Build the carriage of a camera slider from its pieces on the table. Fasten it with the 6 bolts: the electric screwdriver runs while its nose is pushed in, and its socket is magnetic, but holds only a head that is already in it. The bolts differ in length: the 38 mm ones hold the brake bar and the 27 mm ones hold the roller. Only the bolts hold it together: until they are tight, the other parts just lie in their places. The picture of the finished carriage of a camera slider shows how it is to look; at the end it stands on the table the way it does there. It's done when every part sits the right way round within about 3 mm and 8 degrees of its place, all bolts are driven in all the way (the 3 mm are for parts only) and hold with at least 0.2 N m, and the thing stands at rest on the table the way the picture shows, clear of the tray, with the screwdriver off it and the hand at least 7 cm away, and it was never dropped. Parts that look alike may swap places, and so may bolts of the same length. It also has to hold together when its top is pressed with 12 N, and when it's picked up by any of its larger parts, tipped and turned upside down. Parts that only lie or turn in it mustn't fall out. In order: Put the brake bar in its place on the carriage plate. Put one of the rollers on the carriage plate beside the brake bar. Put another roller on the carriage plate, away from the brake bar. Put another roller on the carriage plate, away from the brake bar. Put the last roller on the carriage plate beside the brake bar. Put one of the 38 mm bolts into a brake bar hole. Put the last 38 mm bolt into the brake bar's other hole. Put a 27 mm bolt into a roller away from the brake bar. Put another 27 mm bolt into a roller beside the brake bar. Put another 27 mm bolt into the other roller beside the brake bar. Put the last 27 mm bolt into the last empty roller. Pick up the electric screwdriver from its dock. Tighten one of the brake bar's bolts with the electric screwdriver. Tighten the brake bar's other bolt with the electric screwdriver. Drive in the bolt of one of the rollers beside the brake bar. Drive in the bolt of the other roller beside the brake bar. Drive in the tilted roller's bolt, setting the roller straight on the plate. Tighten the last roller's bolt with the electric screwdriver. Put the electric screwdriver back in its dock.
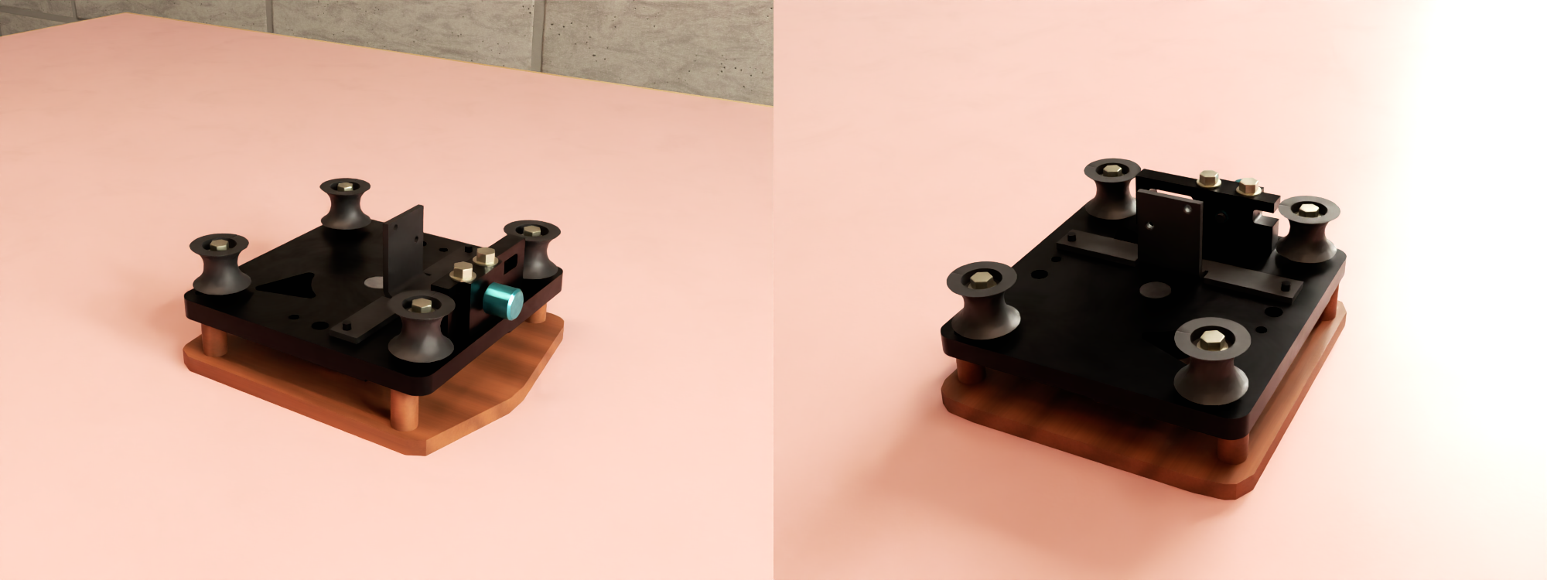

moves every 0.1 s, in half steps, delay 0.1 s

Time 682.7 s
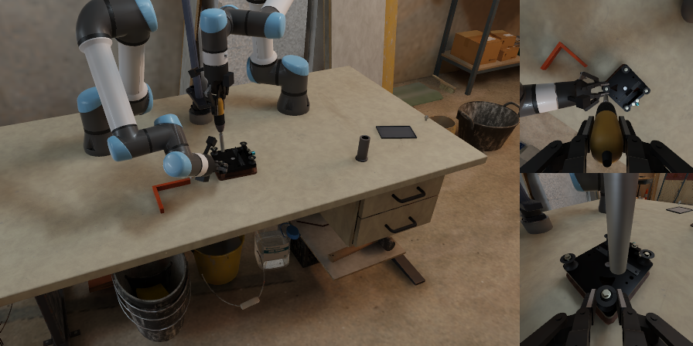C536 R471726573537553576590500456027 L471671573500600501544499590034

hold
hold
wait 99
L499502502
L493518503504500505500
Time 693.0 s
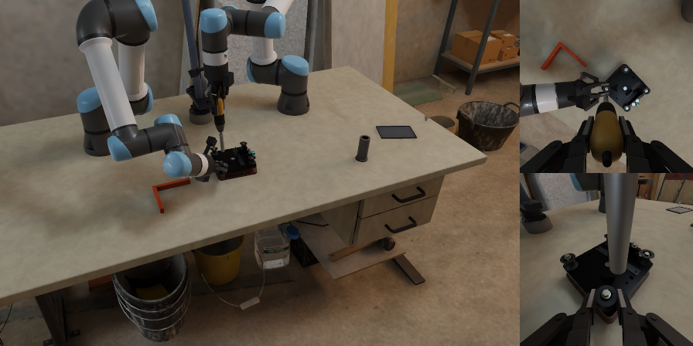C536 R471726573537553576590500456027 L471672574500600501544499590034

L491532503506500509500
L492534504506500509500
L495528504503500507500
L496516502
